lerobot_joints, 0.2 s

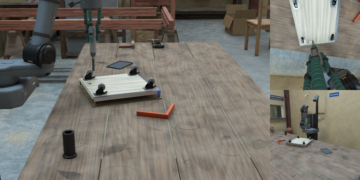R joints -10 -46 13 77 -37 111 -36, 399 299 262, 0 -2 -100, 84 -55 1, 33. Torso joints 632. Base. Camera 623 -1547 649, -1 94 -33, 100 1 -1
{"j1.pos": -10.3, "j2.pos": -46.5, "j3.pos": 13.1, "j4.pos": 76.7, "j5.pos": -37.2, "j6.pos": 111.0, "j7.pos": -36.3, "grip.pos": 26, "t1.pos": 631.8, "forward.pos": 0.0, "left.pos": 0.0, "turn_left.pos": 0.0}

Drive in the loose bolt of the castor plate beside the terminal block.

{"j1.pos": -13.1, "j2.pos": -47.1, "j3.pos": 12.1, "j4.pos": 78.1, "j5.pos": -36.6, "j6.pos": 110.6, "j7.pos": -20.1, "grip.pos": 15, "t1.pos": 631.9, "forward.pos": 0.0, "left.pos": -0.1, "turn_left.pos": 0.0}
